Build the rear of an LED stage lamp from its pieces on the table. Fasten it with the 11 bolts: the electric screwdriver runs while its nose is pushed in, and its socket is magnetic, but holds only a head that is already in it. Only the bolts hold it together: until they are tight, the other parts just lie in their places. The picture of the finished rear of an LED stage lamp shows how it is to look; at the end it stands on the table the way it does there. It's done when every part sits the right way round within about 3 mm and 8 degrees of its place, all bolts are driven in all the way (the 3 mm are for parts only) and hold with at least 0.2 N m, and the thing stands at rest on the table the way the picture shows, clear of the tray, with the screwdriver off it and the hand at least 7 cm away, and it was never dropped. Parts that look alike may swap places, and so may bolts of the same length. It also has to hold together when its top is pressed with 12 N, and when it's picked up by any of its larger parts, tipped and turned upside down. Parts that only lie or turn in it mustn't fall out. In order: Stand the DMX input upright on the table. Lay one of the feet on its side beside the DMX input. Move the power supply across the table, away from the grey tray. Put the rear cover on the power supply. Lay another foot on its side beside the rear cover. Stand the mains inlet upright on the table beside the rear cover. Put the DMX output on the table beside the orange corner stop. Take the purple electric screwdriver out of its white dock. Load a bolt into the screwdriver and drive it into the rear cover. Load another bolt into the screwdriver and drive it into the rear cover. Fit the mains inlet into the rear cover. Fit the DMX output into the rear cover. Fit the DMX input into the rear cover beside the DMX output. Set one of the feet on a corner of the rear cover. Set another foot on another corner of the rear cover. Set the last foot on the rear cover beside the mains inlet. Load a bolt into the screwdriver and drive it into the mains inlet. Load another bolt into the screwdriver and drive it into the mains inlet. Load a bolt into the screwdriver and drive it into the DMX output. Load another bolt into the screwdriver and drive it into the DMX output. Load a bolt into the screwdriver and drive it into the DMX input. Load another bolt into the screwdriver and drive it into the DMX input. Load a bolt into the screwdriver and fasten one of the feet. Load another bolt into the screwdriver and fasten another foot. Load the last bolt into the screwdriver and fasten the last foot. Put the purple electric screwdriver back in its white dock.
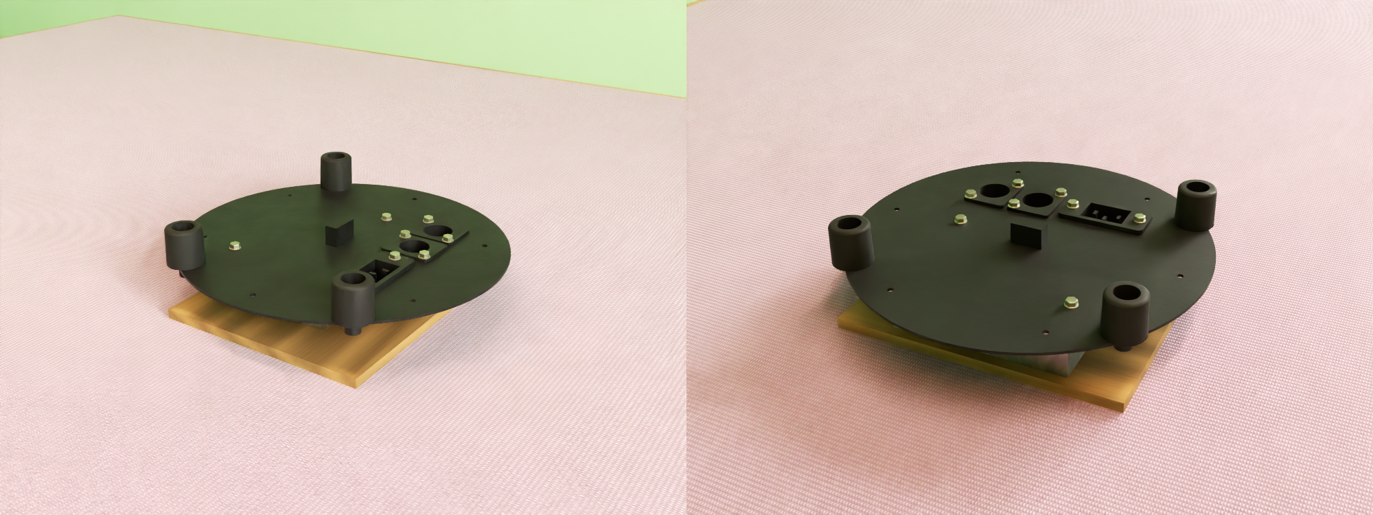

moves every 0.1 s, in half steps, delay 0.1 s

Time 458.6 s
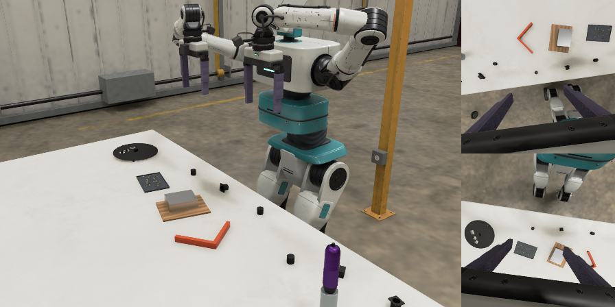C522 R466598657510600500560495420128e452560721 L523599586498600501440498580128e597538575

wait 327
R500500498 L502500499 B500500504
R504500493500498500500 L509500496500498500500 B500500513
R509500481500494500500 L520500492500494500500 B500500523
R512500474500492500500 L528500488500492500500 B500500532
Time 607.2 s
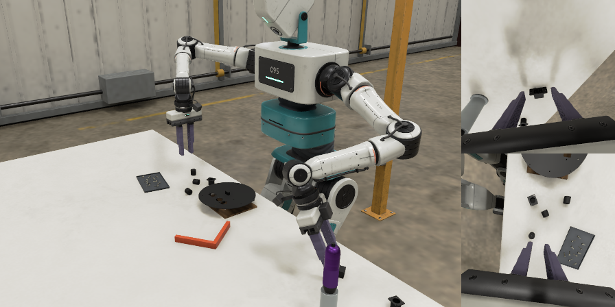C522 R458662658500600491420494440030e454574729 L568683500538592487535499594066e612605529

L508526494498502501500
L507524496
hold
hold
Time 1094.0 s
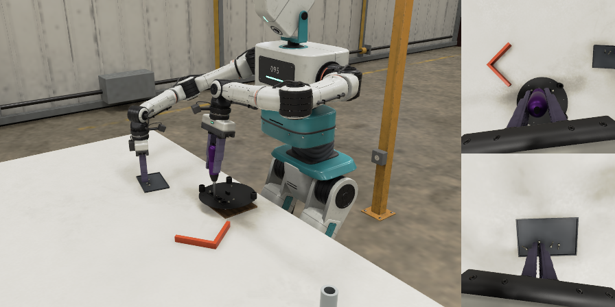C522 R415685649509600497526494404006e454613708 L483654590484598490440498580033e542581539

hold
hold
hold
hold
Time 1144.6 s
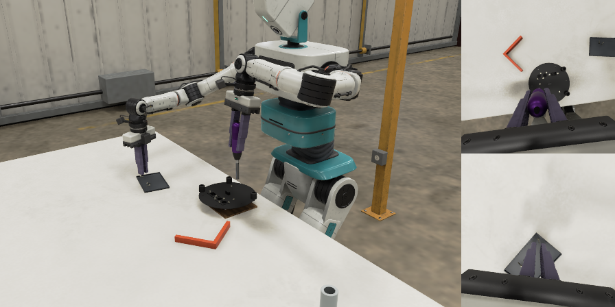C522 R408682650497600509554494584011e458620710 L502634590483598491441497581033e554571532

hold
hold
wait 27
R500508500
R500516500498500500500
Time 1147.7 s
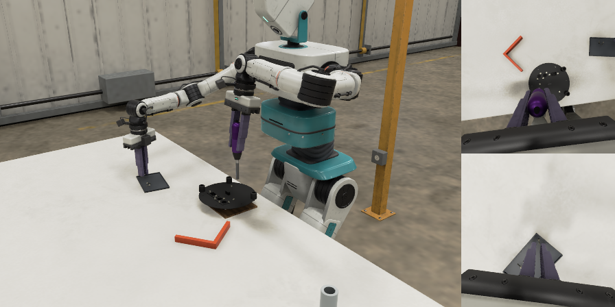C522 R408682650497600509553494584011e458620710 L502634590483598491441497581033e554571532

R500518500
R498514501
R500508500
R500504500
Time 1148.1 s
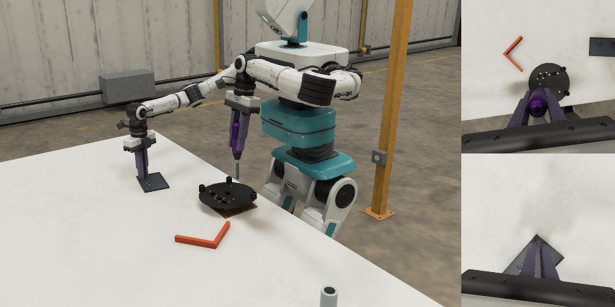C522 R407685650497600508553494584011e459621710 L502634590483598491441497581033e554571532

hold
R500502502500500500489
hold
hold
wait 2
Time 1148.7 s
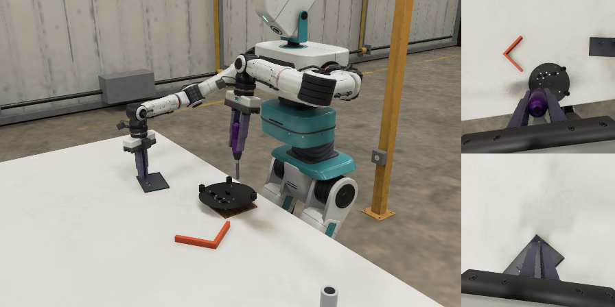C522 R407685650497600508553495584002e459621711 L502634590483598491441497581033e554571532

hold
hold
hold
hold
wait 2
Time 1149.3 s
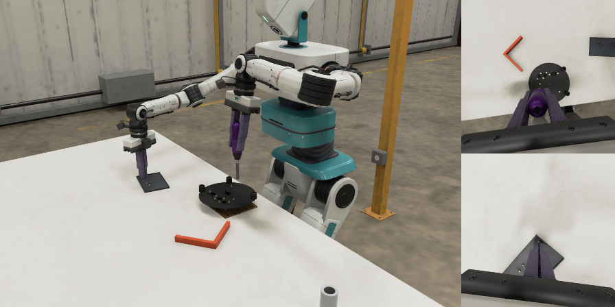C522 R407685650497600508553495584002e459621710 L502634590483598491441497581033e554571532

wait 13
R500500498
R502486499
R507472497498496500500
R525470491486476499500
R545480482472452495500
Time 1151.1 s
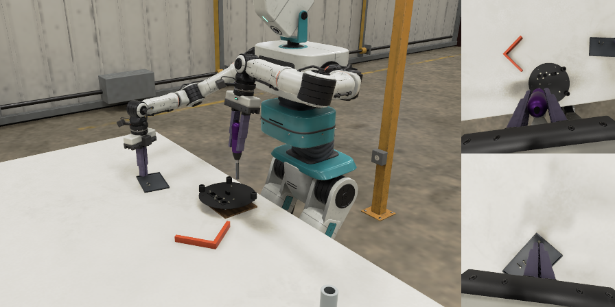C522 R412680648497600501542501591002e459620714 L502634590483598492441497581033e554571532

R558488479464440498500 L502498500
R564488474459436501500
R566488472457436506500
R564490472456438510500
